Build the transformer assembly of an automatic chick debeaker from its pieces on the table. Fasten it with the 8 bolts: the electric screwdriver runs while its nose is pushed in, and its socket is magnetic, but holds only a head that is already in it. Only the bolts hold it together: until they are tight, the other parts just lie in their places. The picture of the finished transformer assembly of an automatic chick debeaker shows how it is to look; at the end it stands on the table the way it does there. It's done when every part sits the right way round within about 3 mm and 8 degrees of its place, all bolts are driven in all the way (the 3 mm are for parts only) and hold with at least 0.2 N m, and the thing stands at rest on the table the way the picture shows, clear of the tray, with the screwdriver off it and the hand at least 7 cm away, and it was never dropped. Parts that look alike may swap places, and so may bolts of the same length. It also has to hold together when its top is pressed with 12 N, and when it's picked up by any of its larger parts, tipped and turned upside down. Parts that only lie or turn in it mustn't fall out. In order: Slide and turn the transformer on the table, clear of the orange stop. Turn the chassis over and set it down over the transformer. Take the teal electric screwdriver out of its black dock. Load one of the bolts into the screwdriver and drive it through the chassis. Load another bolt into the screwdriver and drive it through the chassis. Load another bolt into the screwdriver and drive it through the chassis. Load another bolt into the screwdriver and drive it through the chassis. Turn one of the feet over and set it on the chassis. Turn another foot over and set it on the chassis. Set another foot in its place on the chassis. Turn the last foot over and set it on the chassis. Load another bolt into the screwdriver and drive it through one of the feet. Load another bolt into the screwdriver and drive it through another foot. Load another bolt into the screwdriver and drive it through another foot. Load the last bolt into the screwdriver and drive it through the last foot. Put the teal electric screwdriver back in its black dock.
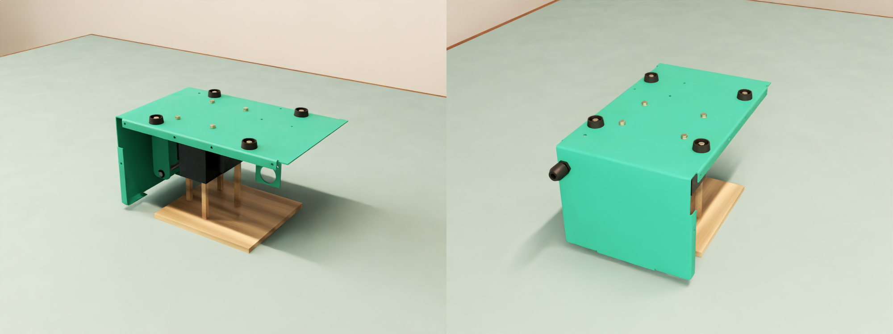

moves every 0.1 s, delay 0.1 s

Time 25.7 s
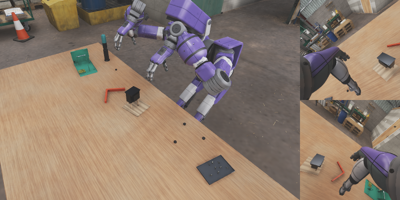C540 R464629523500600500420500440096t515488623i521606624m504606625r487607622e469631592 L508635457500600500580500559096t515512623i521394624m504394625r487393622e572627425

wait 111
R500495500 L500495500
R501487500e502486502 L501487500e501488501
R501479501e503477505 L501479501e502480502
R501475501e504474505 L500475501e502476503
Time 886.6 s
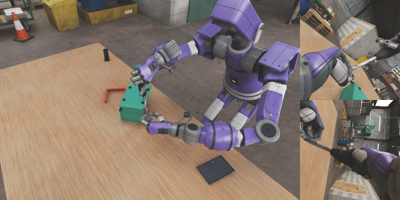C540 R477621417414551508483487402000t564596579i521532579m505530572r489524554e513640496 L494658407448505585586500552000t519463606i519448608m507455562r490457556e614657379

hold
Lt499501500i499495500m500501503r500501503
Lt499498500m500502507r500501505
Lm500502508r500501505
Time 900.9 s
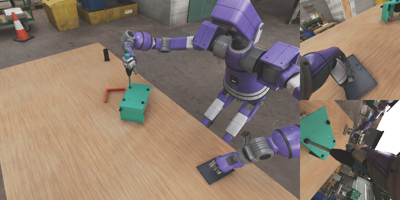C540 R462642478445535424583507444000t565596579i521532579m505530572r489524554e525646562 L576705370493596527596499528002t518465606i518441608m506456574r490460566e671631369

R500501500
R499501502
R498500503
R499500503
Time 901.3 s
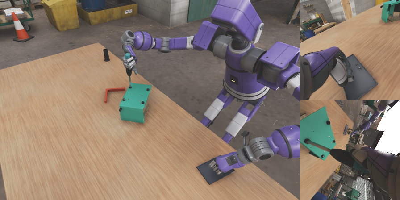C540 R462642478446535424583507444000t564596579i521532579m505530572r489524553e525647562 L576705370493596527596499528002t518465606i518441608m506456574r490460566e671631369

hold
hold
hold
R499501499
R499500498
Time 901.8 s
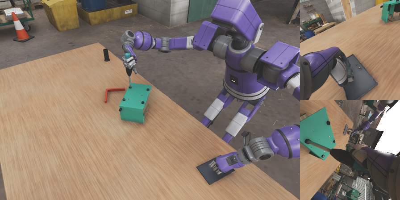C540 R462642479446535424583507444000t564596579i521532579m505530572r489524553e525647562 L576705370493596527596499528002t518465606i518441608m506456574r490460566e671631369

R499500498
hold
hold
hold
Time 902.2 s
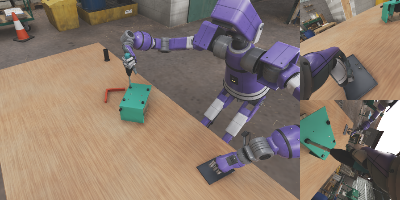C540 R462642478446535424583507444000t564596579i521532579m505530572r489524553e525647561 L576705370493596527596499528002t518465606i518441608m506456574r490460566e671631369

hold
hold
hold
hold
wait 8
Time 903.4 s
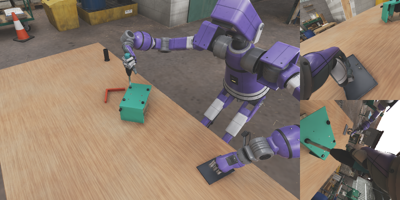C540 R462642478446535424583507444000t564596579i521532579m505530572r489524553e525647561 L576705370493596527596499528002t518465606i518441608m506456574r490460566e671631369

hold
R499501499
R498501499
hold
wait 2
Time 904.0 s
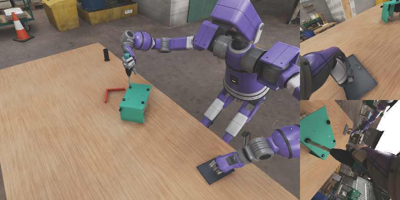C540 R461642478446535424583507444000t564596579i521532579m505530572r489524553e524647561 L576705370493596527596499528002t518465606i518441608m506456574r490460566e671631369

R501500501
R502500502e503498506
R503501502
R502501502 L500500500
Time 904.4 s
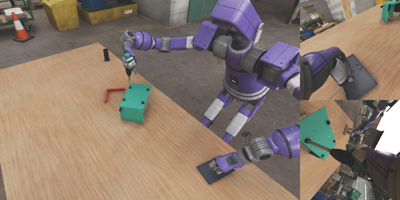C540 R462642479445535424583507444000t564596579i521532579m505530572r489524553e525646562 L576705370493596527596499528002t518465606i518441608m506456574r490460566e671631369

hold
hold
R498500499
R497500499
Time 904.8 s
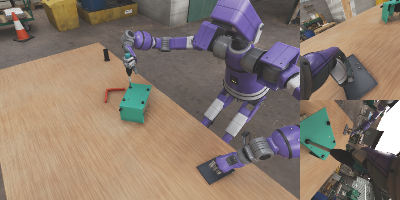C540 R462642479445535424583507444000t564596579i521532579m505530572r489524553e525646563 L576705370493596527596499528002t518465606i518441608m506456574r490460566e671631369

R497501500
hold
hold
hold
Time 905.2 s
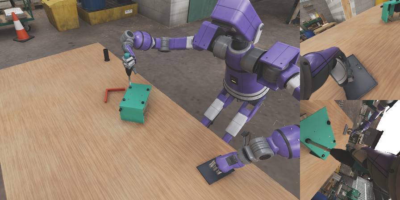C540 R461642479446535424583507444000t564596578i521532579m505530572r489524553e525646562 L576705370493596527596499528002t518465606i518441608m506456574r490460566e671632369

R500500499
R501500499
hold
hold
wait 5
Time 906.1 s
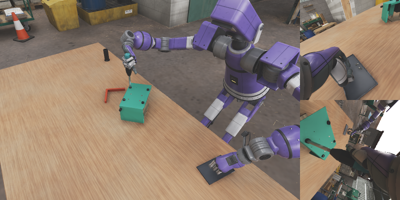C540 R462642479446535424583507444000t564596578i521532579m505530572r489524553e525646562 L576705370493596527596499528002t518465606i518441608m506456574r490460566e671632369

hold
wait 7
R500501500
R500503500
hold
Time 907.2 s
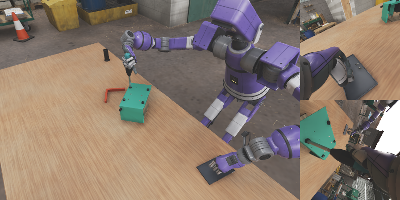C540 R462642479446535424583507444000t564596578i521532579m505530572r489524553e525646562 L576705370493596527596499528002t518465606i518441608m506456574r490460566e671631369

R499504499
hold
R500504500
hold
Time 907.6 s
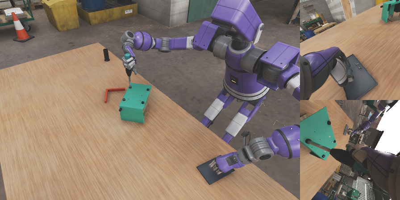C540 R462643479446535424583507444000t564596578i521532579m505530572r489524553e525646562 L576705370493596527596499528002t518465606i518441608m506456574r490460566e671631369

hold
hold
R499503499
hold
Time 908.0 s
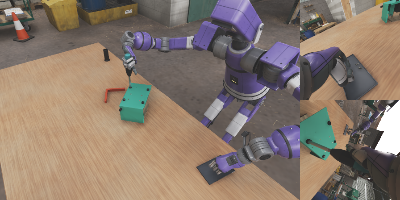C540 R462643479446535424583507444000t564596578i521532579m505530572r489524553e525646562 L576705370493596527596499528002t518465606i518441608m506456574r490460566e671632369

hold
R500504500
hold
hold
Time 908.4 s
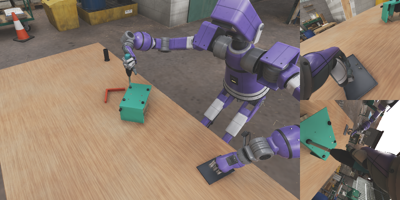C540 R462644479446535424583507444000t564596578i521532579m505530572r489524553e525646562 L576705370493596527596499528002t518465606i518441608m506456574r490460566e671632369

hold
hold
hold
hold
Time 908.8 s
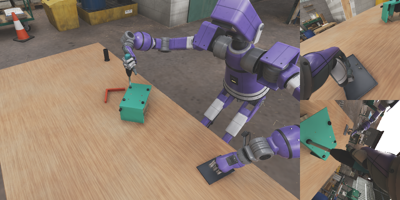C540 R462644479446535424583507444000t564596578i521532579m505530572r489524553e525646562 L576705370493596527596499528002t518465606i518441608m506456574r490460566e671632369

hold
hold
hold
hold
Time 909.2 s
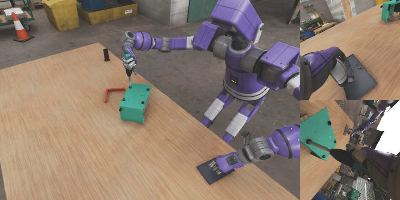C540 R462644479446535424583507444000t564596578i521532579m505530572r489524553e525647562 L576705370493596527596499528002t518465606i518441608m506456574r490460566e671632369

hold
hold
hold
hold
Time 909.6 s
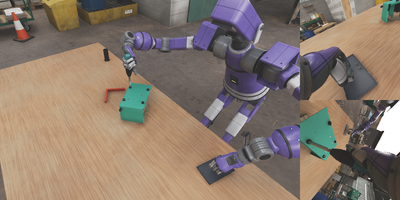C540 R462644479446535424583507444000t564596578i521532579m505530572r489524553e525647562 L576705370493596527596499528002t518465606i518441608m506456574r490460566e671632369

hold
hold
hold
hold
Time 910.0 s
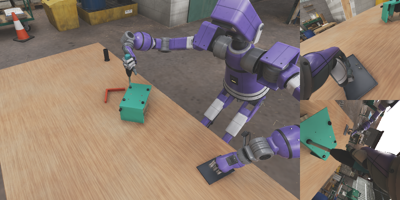C540 R462644479446535424583507444000t564596578i521532579m505530572r489524553e525647562 L576705370493596527596499528002t518465606i518441608m506456574r490460566e671632369

hold
R499503500
R499504500
hold
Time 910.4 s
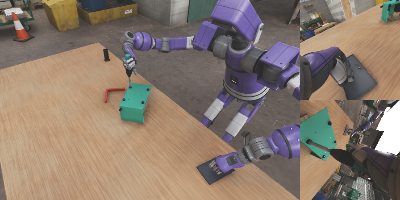C540 R462644479446535424583507444000t564596578i521532579m505529572r489524553e525647562 L576705370493596527596499528002t518465606i518441608m506456574r490460566e671631369

R499504499
hold
hold
hold
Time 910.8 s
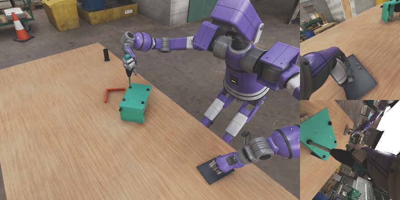C540 R462644479446536424583507444000t564596578i521532578m505529572r489524553e525647562 L576705370493596527596499528002t518465606i518441608m506456574r490460566e671631369

hold
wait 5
R499501500
R499499500
R499499499
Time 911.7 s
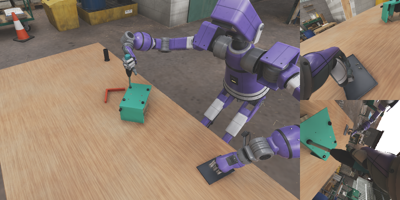C540 R462644479446536424583507444000t564596578i521532578m505529572r489524553e525647562 L576705370493596527596499528002t518465606i518441608m506456574r490460566e671632369

R499499499
R500499500
hold
hold
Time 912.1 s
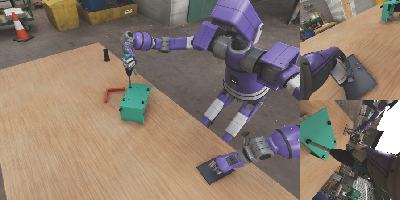C540 R462643479446536424583507444000t564596578i521532578m505529572r489524553e525647562 L576705370493596527596499528002t518465606i518441608m506456574r490460566e671632369

hold
hold
hold
hold
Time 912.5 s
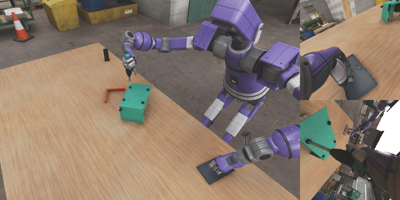C540 R462643479446535424583507444000t564596578i521532578m505529572r489524553e525647562 L576705370493596527596499528002t518465606i518441608m506456574r490460566e671631369

hold
hold
hold
hold
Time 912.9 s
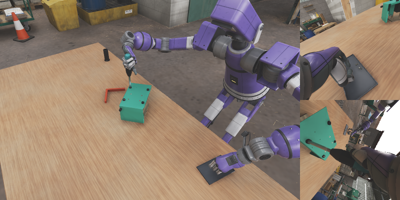C540 R462643479446535424583507444000t564596578i521532578m505529572r489524553e525647562 L576705370493596527596499528002t518465606i518441608m506456574r490460566e671631369

hold
hold
hold
hold
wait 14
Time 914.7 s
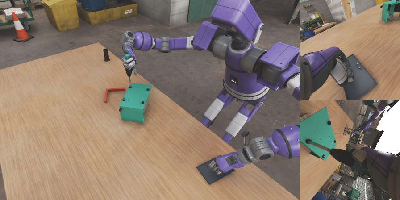C540 R462643479446535424583507444000t564596578i521532578m505529572r489524553e525647562 L576705370493596527596499528002t518465606i518441608m506456574r490460566e671632369

hold
hold
hold
hold
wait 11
